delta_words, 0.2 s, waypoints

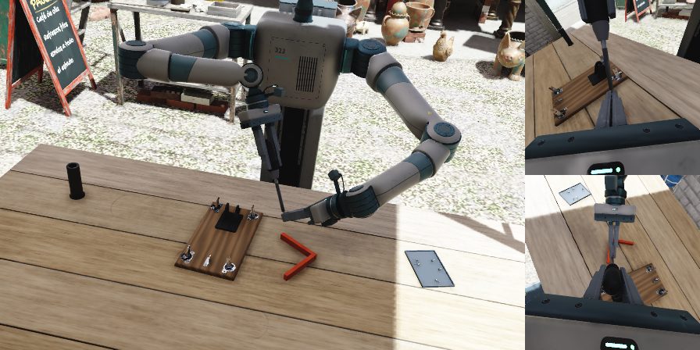R 86 756 1225, 30 85 -44, -71 -11 -69, 33. L 141 886 1150, -67 59 45, 65 16 75, 2. Base. Camera 982, 4 54 84, 100 -8 0

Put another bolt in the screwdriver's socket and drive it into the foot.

R right 2 up 1 near 2 tipaway 0 close 10 L right 0 close 2 B500500500
